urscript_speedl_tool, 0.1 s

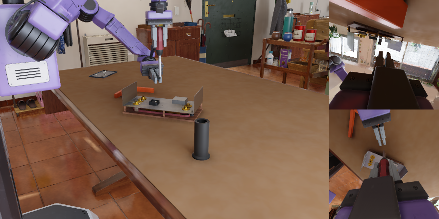R -23 161 1167, 0 100 0, 97 0 26, 28. L -35 313 1206, 28 28 -92, 96 0 29, 9. Base. Camera 1155, -1 35 94, 100 2 0

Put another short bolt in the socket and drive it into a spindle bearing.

speedl(in_tool([-0.034, -0.041, 0.006, 0.01, 0.00, 0.76]), a=5) # right
rq_move(255) # right
speedl(in_tool([0.079, 0.009, -0.171, -0.24, 0.43, -0.08]), a=5) # left
rq_move(229) # left
set_base([0.000, 0.000, 0.00])
